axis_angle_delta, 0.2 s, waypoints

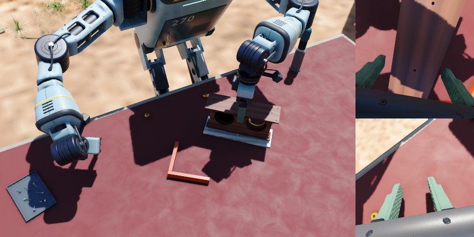R 382 -528 798, -61 36 -70, 50 87 0, 44. L 541 -49 889, 1 0 -100, 74 -67 1, 98. Base. Camera 1165 -598 1727, -60 30 -74, 44 90 0

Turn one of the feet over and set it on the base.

right position: -0.2 -0.7 0.2; rotation: -0.27 -0.22 -0.94 3.4
left position: 0.0 0.0 1.3; rotation: -0.12 -0.99 0.05 0.1
